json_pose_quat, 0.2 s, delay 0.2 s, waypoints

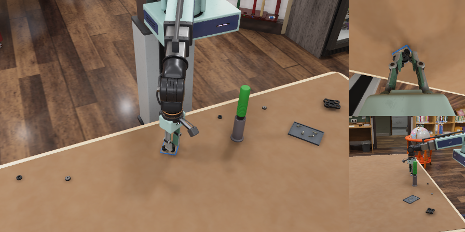R 523 -253 47, 0 0 -100, 39 -92 0, 24. Base. Camera 1267 -573 879, -69 30 -66, 40 92 0
{"arm": {"position": [0.523, -0.253, 0.047], "rotation": [0.000, -0.980, -0.199, 0.001], "gripper": 0.024}, "base": [0.000, 0.000, 0.000]}

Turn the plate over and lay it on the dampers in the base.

{"arm": {"position": [0.523, -0.253, 0.055], "rotation": [0.004, -0.979, -0.204, 0.002]}}
